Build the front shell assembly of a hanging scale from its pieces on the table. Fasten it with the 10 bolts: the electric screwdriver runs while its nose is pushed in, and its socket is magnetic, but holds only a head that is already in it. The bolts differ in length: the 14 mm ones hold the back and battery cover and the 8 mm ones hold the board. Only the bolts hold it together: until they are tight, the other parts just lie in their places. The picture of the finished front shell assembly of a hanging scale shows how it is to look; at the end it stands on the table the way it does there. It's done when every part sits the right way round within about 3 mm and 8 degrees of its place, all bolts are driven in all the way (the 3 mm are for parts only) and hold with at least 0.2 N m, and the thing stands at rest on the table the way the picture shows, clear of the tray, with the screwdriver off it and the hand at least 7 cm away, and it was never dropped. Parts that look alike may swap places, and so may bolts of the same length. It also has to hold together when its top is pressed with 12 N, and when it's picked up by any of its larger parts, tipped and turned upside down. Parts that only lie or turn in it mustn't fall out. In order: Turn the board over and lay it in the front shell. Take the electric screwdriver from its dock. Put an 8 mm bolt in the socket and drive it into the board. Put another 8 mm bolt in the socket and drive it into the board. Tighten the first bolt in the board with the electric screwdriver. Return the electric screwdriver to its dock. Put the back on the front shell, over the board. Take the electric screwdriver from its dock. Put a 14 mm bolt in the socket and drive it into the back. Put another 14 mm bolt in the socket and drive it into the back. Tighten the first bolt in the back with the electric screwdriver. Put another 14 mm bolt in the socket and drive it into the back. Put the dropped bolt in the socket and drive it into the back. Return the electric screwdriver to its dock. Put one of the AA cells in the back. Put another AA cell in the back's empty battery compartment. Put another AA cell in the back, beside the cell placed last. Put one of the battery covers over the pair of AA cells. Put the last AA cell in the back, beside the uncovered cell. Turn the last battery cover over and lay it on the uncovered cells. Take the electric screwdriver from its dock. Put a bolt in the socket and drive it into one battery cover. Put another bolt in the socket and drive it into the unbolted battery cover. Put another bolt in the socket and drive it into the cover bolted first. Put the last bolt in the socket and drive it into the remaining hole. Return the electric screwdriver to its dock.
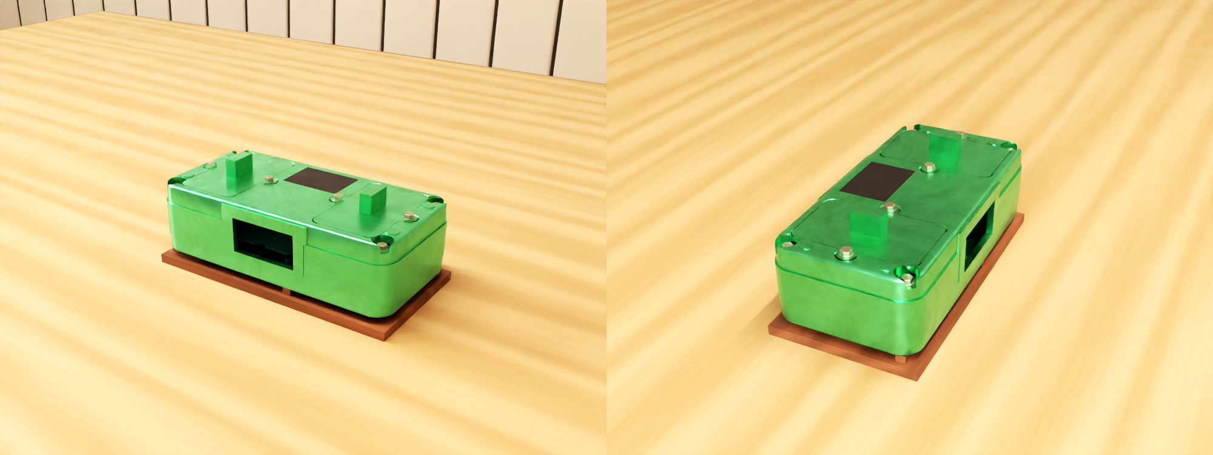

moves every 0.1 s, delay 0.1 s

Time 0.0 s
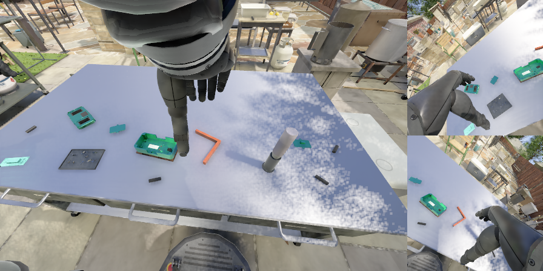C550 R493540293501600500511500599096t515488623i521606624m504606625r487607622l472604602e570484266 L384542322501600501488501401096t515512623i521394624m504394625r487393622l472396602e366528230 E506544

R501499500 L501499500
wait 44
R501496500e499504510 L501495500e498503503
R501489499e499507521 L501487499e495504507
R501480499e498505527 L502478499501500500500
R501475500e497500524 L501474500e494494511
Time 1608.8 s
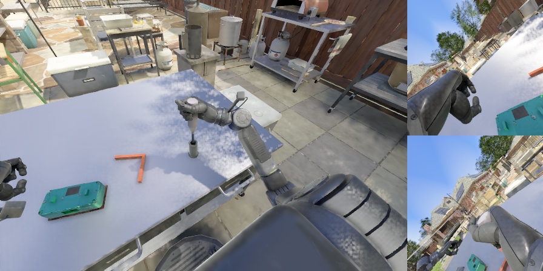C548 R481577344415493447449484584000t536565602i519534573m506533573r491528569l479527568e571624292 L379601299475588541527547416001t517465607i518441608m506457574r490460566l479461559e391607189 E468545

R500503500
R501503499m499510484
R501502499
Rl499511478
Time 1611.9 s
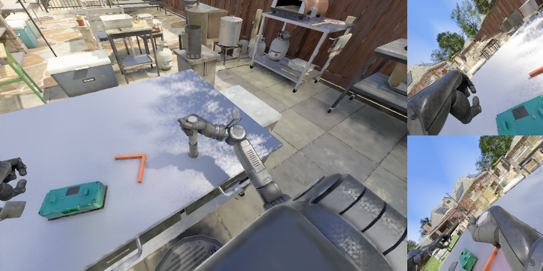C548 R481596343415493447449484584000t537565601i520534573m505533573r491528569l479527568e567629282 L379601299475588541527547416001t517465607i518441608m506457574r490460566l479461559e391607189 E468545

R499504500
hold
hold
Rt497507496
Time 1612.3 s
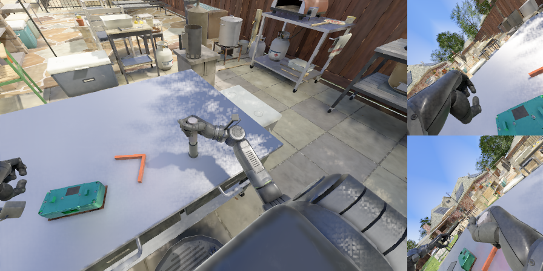C548 R480598344415493447449483584000t537566601i520534573m505533572r491528569l479527568e566629282 L379601299475588541527547416001t517465607i518441608m506457574r490460566l479461559e390607189 E468545

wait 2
Rr499516485
R500500499499500501500t498500501i501507492m500505494r499509491l499508488
Rt499495505i501502501m500504497
Rt499478517i501505527m500505513r499506502l500505493
Rt491458523i502530549m499529542r498515532l500505512
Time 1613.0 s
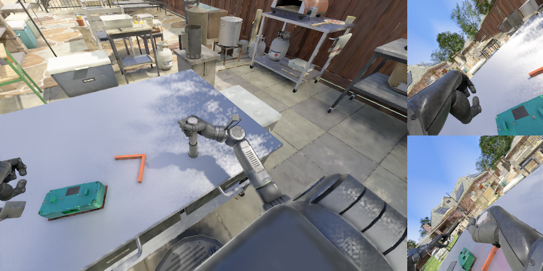C548 R481598344415493447449483584000t537564603i520536574m505534574r491529569l478529569e567629282 L379601299475588541527547416001t517465607i518441608m506457574r490460566l479461559e390607189 E468545

Rt484439516i502563545m499558549r496547550l495527535
Rt487446504i501557522m499564533r498566544l494562534
Rt487468497i500539500m500542509r499555519l493564518
Rt492485496i499515497m500517500r500528501
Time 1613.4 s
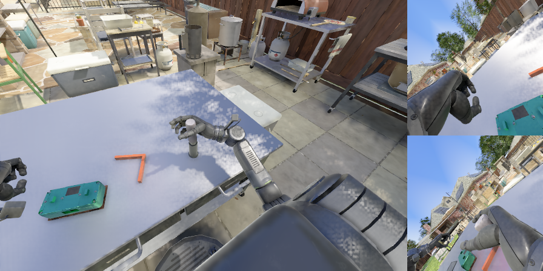C548 R480598344415493447449484584052t525511628i522581627m504575623r489558615l476545599e567629282 L379601299475588541527547416001t517465607i518441608m506457574r490460566l479461559e390607189 E468545

Rm500507499r500514498l502517493
Rr499509498
Rl501506497
R502500501
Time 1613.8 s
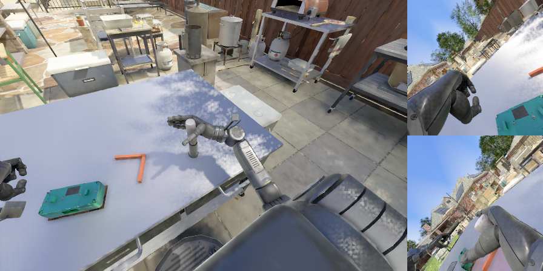C548 R480598344415493447449483584096t516488623i521605624m504605625r488605622l472602604e566629282 L379601299475588541527547416001t517465607i518441608m506457574r490460566l479461559e390607189 E468545

R506500504
R512501508
R521501514
R528501518
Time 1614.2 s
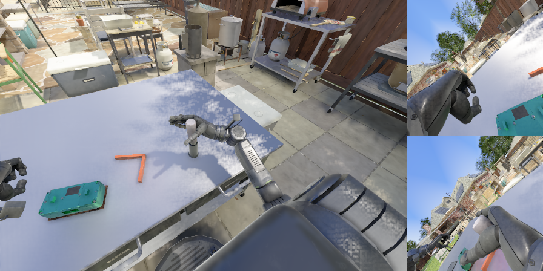C548 R483599345415492447449484584096t516488623i521605624m504606625r487607621l472604603e567629283 L379601299475588541527547416001t517465607i518441608m506457574r490460566l479461559e391607189 E468545

R533498521
R535494521
R535489520
R531487516
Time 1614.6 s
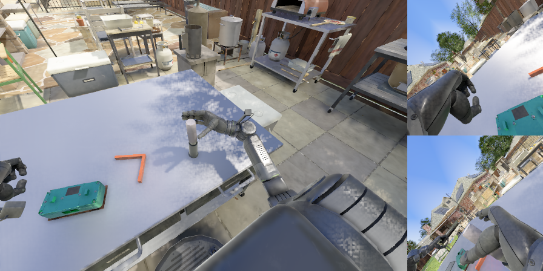C548 R495598353415492447449484584096t516488623i521605624m504606625r487607621l472604603e571626286 L379601299475588541527547416001t517465607i518441608m506457574r490460566l479461559e390607189 E468545

R522489511
R513493506
hold
hold
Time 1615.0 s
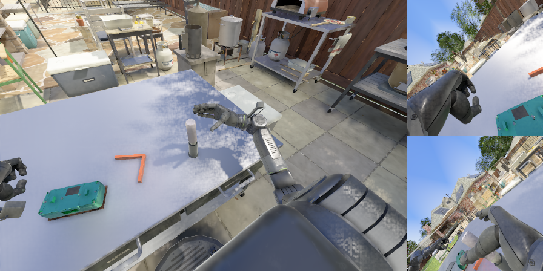C548 R505594358415492447449483584096t516488623i521605624m504606625r487607621l472604603e575623290 L379601299475588541527547416001t517465607i518441608m506457574r490460566l479461559e390607189 E468545

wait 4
R500499500
hold
hold
hold
L500499500
L500496500
L500492500
L500484500
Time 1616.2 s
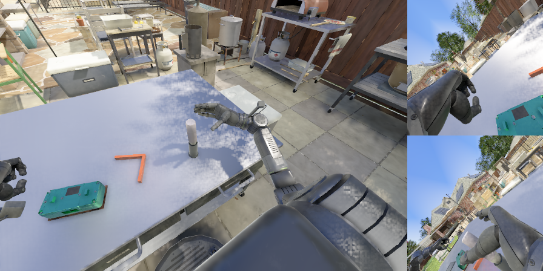C548 R505594358415492447449483584096t516488623i521605624m504606625r487607621l472604603e576623290 L379601299475588541527547416001t517465607i518441608m506457574r490460566l479461559e390607189 E468545

L500477500
L500472500
L500473500
L501478500
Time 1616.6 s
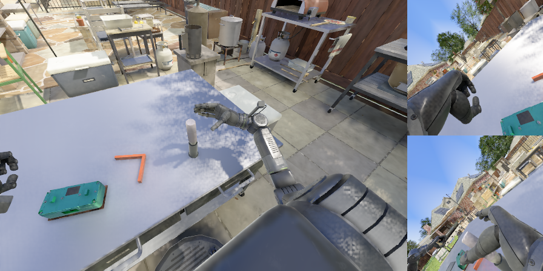C548 R505594358415492447449483584096t516488623i521605624m504606625r487607621l472604603e576623290 L379593299475588541527547416001t517465607i518441608m506457574r490460566l479461559e387604193 E468545

L501485500
hold
L500497500
hold
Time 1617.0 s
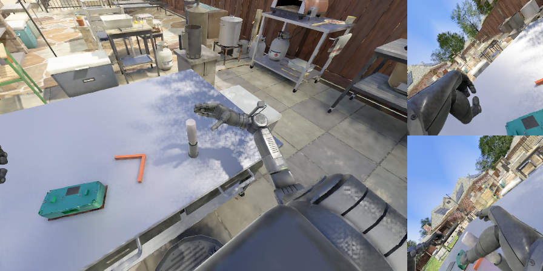C548 R505594358415492447449483584096t516488623i521605624m504606625r487607621l472604603e576623290 L379587299475588541527547416001t517465607i518441608m506457574r490460566l479461559e385601196 E468545

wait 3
E502500
E517501
E544502
E577504
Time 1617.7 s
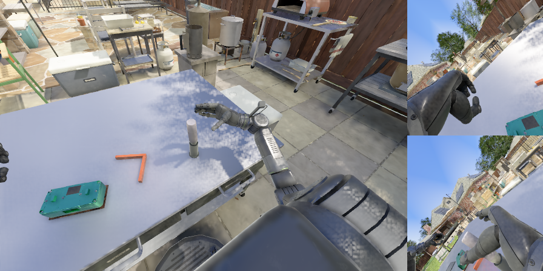C548 R507594358415492449450483585096t516488623i521605624m504606625r487607621l472604603e577623289 L381586301476588541526547415001t517465607i518441608m506457574r490460566l479461559e384601198 E469545

E609505
E632506
E644507
E640507
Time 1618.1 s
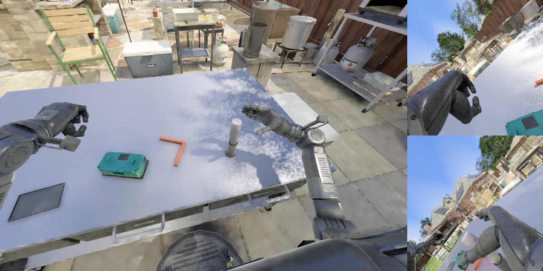C550 R555594345401492485486483598096t516488623i521605624m504606625r487607621l472604603e593622255 L417586341494588547491547412001t517465607i518441608m506457574r490460566l479461559e381601244 E491546

E624506
E596504
E559503
hold
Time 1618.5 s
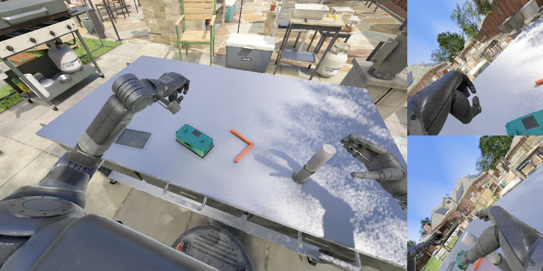C551 R607593299408492538539483590096t516488623i521605624m504606625r487607621l472604603e593622203 L487585368519588544447547429001t517465607i518441608m506457574r490460566l479461559e405600304 E523548

hold
hold
hold
hold
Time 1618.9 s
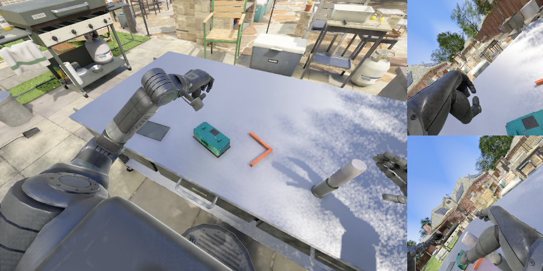C551 R614593288412492548548483586096t516488623i521605624m504606625r487607621l472604603e589622193 L501585369524588541440547435001t517465607i518441608m506457574r490460566l479461559e413600313 E528548

hold
hold
hold
hold
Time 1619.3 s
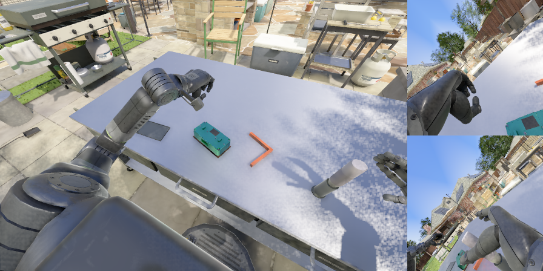C551 R614593288412492548548483586096t516488623i521605624m504606625r487607621l472604603e589622193 L501585369524588541440547435001t517465607i518441608m506457574r490460566l479461559e413600313 E529548

hold
hold
hold
hold
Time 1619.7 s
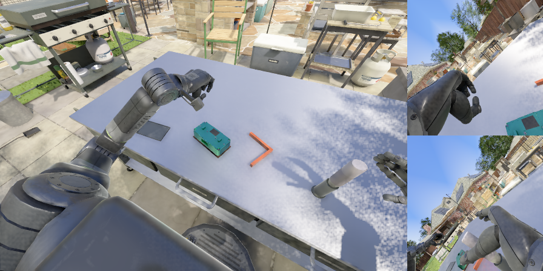C551 R614593288412492548548483586096t516488623i521605624m504606625r487607621l472604603e589622193 L501585369524588541440547435001t517465607i518441608m506457574r490460566l479461559e413600313 E529548

done
